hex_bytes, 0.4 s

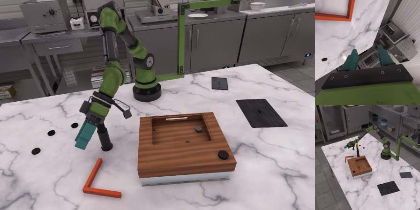R -248 395 385, -46 62 -63, 43 -47 -77, 58. Camera 592, -3 58 81, 100 5 0

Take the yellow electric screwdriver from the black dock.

63761A501A3382554A610
